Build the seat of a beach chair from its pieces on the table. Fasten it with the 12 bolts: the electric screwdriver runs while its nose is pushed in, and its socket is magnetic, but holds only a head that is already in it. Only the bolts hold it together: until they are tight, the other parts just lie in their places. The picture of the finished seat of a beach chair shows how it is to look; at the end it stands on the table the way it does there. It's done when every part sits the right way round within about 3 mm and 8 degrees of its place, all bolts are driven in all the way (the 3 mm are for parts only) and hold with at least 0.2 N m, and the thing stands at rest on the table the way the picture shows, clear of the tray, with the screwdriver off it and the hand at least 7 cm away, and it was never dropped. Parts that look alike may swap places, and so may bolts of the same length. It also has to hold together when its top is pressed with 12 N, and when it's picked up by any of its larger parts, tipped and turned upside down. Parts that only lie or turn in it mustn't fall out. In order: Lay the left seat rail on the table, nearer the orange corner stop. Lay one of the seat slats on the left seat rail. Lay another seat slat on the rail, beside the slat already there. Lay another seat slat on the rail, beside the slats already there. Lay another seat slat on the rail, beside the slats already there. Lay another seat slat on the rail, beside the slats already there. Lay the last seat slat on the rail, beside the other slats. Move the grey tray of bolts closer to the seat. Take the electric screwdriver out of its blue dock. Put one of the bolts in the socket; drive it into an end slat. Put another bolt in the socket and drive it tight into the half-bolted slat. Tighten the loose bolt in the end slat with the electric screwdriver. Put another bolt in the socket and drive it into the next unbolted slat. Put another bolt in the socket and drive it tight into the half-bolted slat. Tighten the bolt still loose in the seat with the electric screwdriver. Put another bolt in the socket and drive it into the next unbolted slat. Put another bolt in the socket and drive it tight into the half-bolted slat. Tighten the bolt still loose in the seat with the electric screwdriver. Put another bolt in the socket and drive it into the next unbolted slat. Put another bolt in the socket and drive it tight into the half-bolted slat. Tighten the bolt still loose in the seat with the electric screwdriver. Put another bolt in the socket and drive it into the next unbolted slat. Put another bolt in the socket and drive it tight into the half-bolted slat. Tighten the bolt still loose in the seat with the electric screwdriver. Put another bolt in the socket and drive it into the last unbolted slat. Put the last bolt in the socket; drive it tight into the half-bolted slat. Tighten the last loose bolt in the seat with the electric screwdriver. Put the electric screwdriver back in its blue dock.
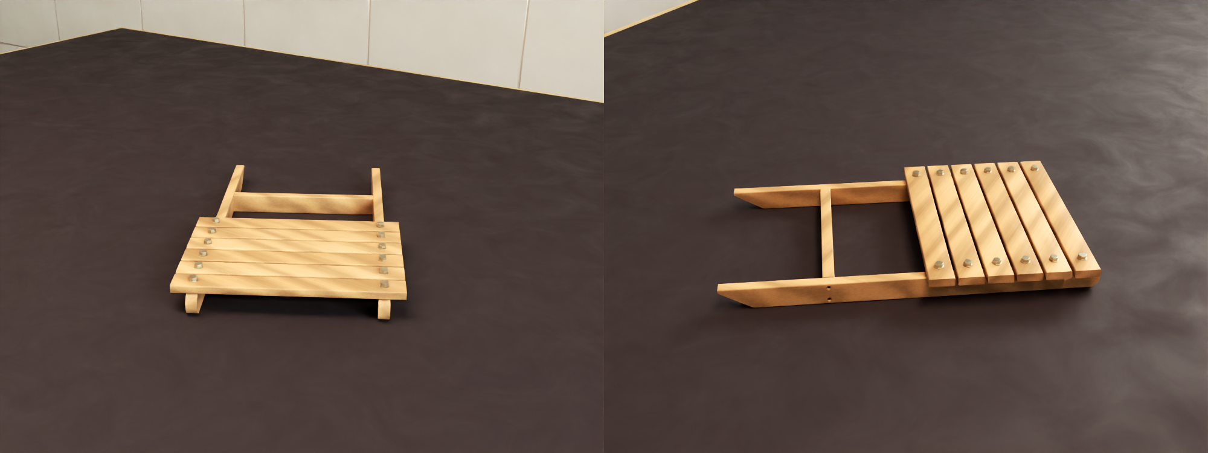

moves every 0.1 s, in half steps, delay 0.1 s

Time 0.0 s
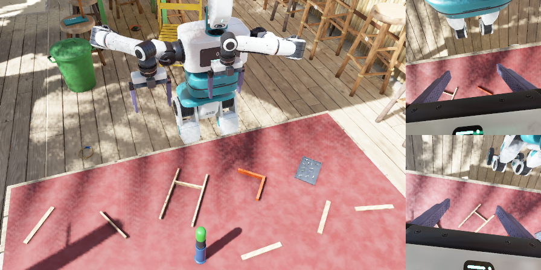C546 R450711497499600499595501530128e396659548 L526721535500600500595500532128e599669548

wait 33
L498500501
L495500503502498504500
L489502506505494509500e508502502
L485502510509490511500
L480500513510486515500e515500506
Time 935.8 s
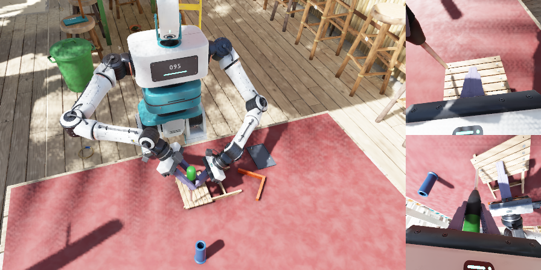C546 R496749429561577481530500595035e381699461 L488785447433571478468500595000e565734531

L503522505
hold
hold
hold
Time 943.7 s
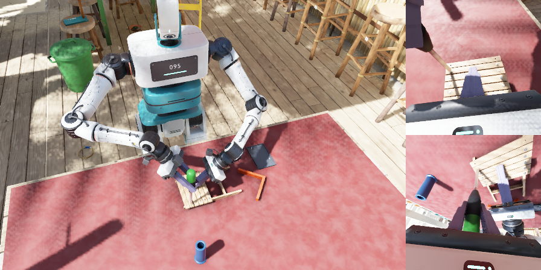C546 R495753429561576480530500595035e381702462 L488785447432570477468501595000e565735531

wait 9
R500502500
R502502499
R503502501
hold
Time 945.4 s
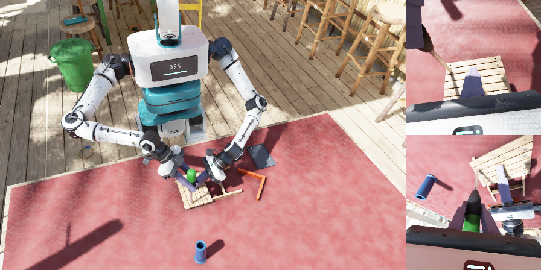C546 R496754429561577480530501595035e381702462 L488785447432570477468501595000e565735531

hold
hold
hold
hold
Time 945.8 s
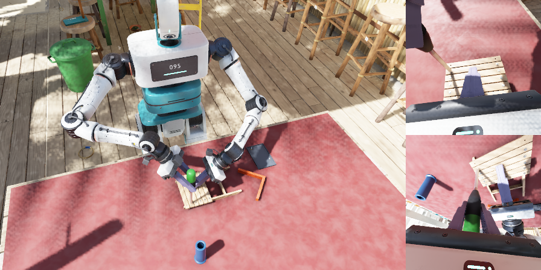C546 R496753429562576481530500595035e381702462 L488785447432570477468501595000e565735531

hold
hold
hold
hold
hold
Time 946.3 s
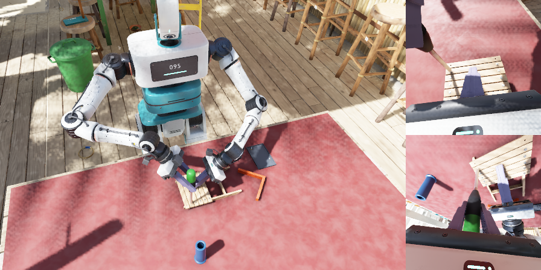C546 R495753429562576481530500595035e381702462 L488785447432570477468501595000e565735531

hold
hold
R501502497
hold
R502502495
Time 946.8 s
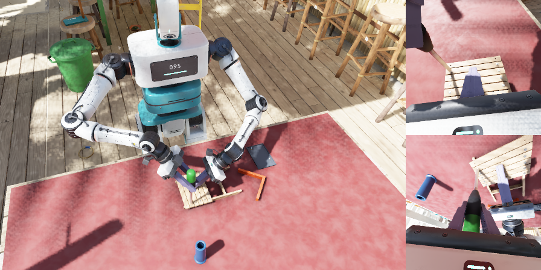C546 R495753429561576481530500595035e381702462 L488785447432570477468501595000e565735531

hold
hold
hold
R500502500
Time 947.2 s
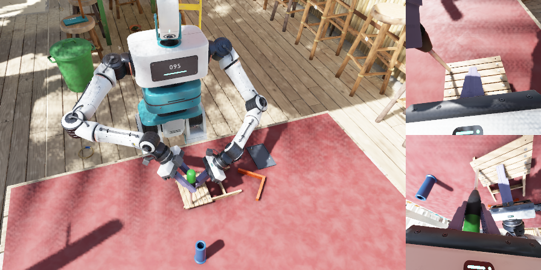C546 R496754429561577481530500595035e382702462 L488785447432570477468501595000e565735531

hold
R500502500
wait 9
R500502500
R501502502
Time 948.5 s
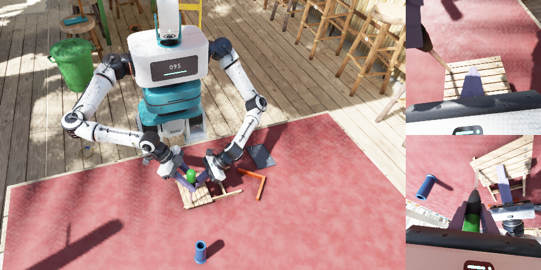C546 R496753429561576480530500595035e381702462 L488785447432570477468501595000e565735531

hold
R503500501
hold
R502502499
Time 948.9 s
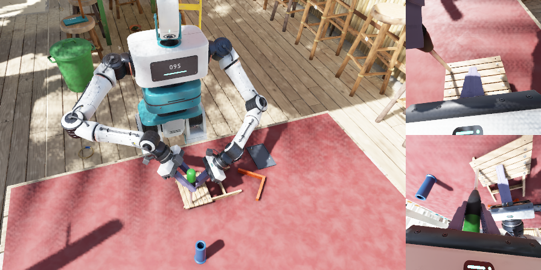C546 R496753429561577480530501595035e381702462 L488785447432570477468501595000e565735531

R499502498
R498502496
hold
hold
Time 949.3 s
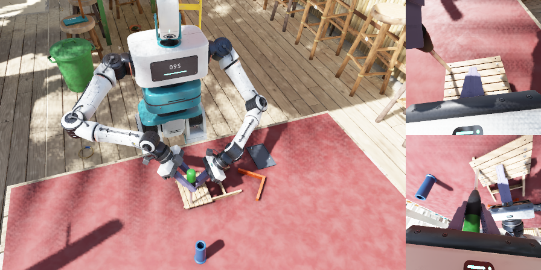C546 R496753429562576480530500595035e381702462 L488785447432570477468501595000e565735531

hold
hold
hold
hold
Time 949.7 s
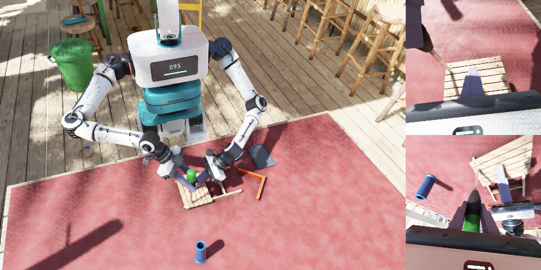C546 R496753429562576480530500595035e381702462 L488785447432570477468501595000e565735531

hold
hold
hold
hold
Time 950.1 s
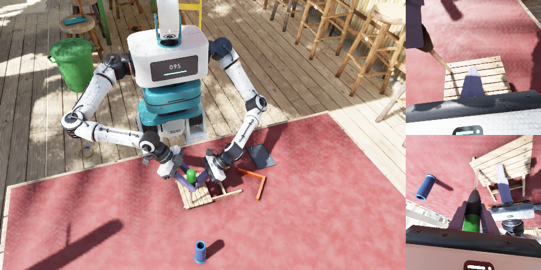C546 R496753429562576480530500595035e381702462 L488785447432570477468501595000e565735531

hold
hold
R501502497
R500502496
R502502495
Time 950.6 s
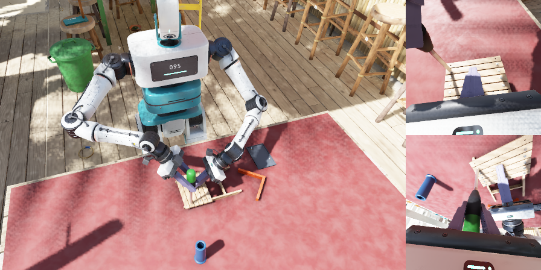C546 R496753429562576481530500595035e381702462 L488785447432570477468501595000e565735531

hold
hold
hold
R500502500
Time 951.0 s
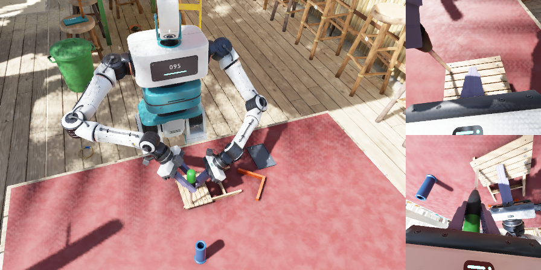C546 R496754429561577481530500595035e382702462 L488785447432570477468501595000e565735531

hold
hold
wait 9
R500502500
R501502502
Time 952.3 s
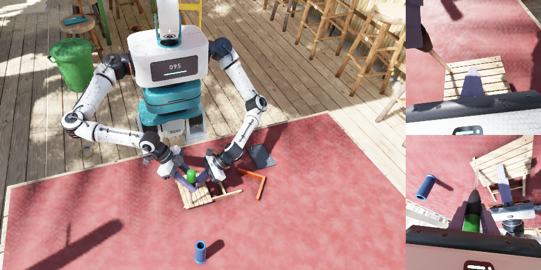C546 R496753429561576480530500595035e381702462 L488785447432570477468501595000e565735531

R503502501
R503502501
hold
hold
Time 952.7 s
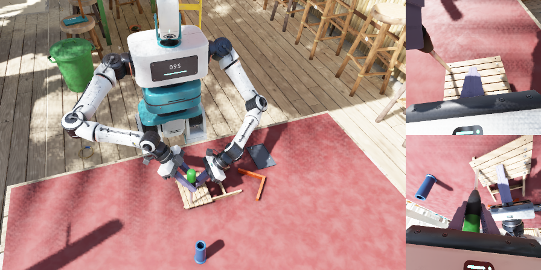C546 R496754429561576480530501595035e381702462 L488785447432570477468501595000e565735531

R499500498
R498500496
hold
hold
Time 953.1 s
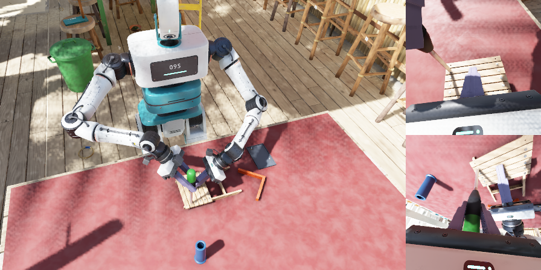C546 R496754429562576480530500595035e381702462 L488785447432570477468501595000e565735531

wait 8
R500502500
R500504500
R502506499e501496497
R501508497
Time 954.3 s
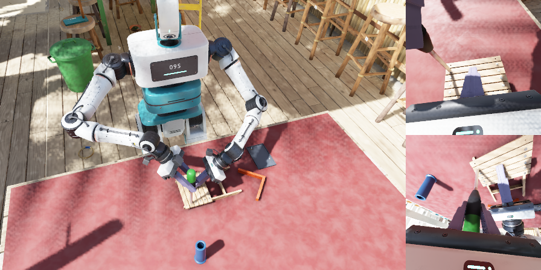C546 R496754429562576480530500595035e381702462 L488785447432570477468501595000e565735531

R501510497
hold
hold
R499510498
hold
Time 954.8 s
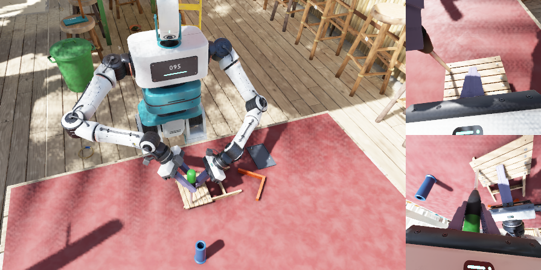C546 R496754429561577480530500595035e382701462 L488785447432570477468501595000e565735531

hold
R501510497
hold
hold
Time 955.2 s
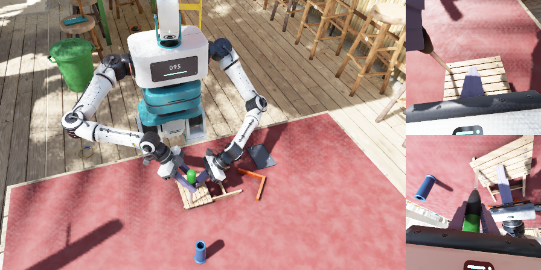C546 R496754429561577480530500595035e382701462 L488785447432570477468501595000e565735531

R500510500
R500512500
hold
hold
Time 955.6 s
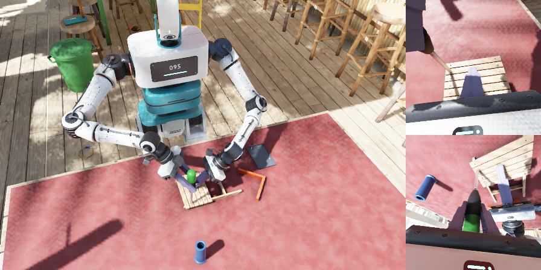C546 R496754429561577480530501595035e382701462 L488785447432570477468501595000e565735531

hold
R501512497
hold
hold
